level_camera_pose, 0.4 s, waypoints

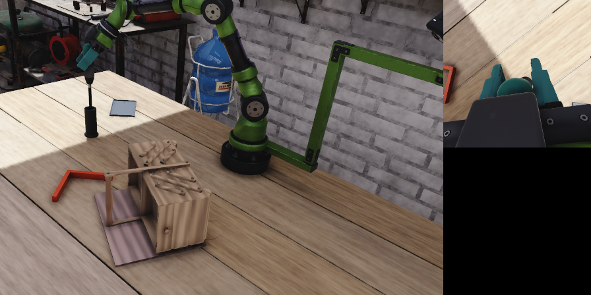R -396 447 1257, -58 78 -23, -37 0 93, 37. Camera 708, 6 49 87, 99 -12 0
R401612564442578477463500593037

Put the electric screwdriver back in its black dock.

R401623564443579476461499592027
